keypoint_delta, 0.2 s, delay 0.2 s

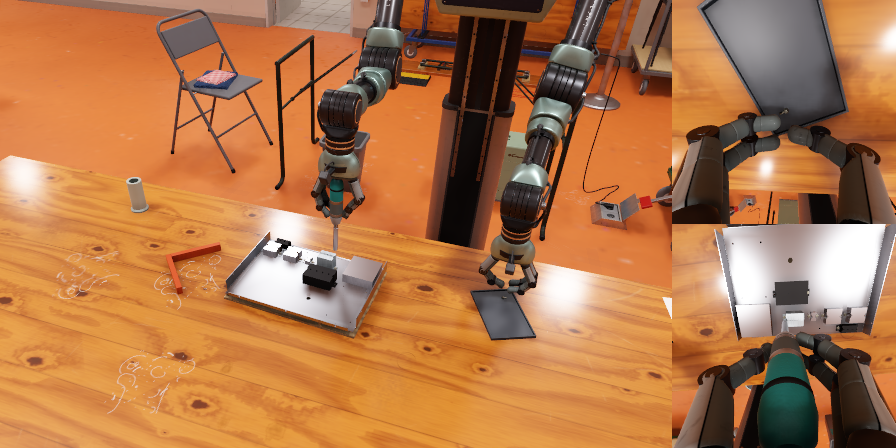R 14 648 988, -1 100 -2, -93 0 37, 19, tips 0 -18 144, 12 20 146, -12 15 145. L 393 800 912, 7 100 3, -92 5 38, 7, tips 0 12 129, 12 -12 130, -12 -11 130. Base. Camera 827, 1 57 82, 100 -2 0

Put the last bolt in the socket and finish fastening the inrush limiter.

R500499500487500505514500495t500523490i500476490m500485494 L500520499495501501503501498t500500500i500500500m500500500 B500500500
